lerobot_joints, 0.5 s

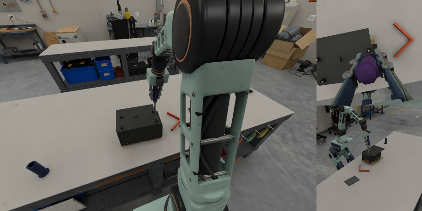R joints 5 12 -4 102 5 51 -11, 540 -56 284, 26 2 -96, 0 -100 -2, 27. Torso joints 305. Base. Camera 0 108 691, 72 -25 -65, -32 -95 0
{"j1.pos": 4.6, "j2.pos": 11.8, "j3.pos": -3.9, "j4.pos": 102.2, "j5.pos": 5.1, "j6.pos": 51.1, "j7.pos": -10.9, "grip.pos": 20, "t1.pos": 305.0, "forward.pos": 0.0, "left.pos": 0.0, "turn_left.pos": 0.0}

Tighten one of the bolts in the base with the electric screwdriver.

{"j1.pos": 4.2, "j2.pos": 11.6, "j3.pos": -4.1, "j4.pos": 101.5, "j5.pos": 4.2, "j6.pos": 52.2, "j7.pos": -10.3, "grip.pos": 0, "t1.pos": 304.9, "forward.pos": 0.0, "left.pos": 0.0, "turn_left.pos": 0.0}
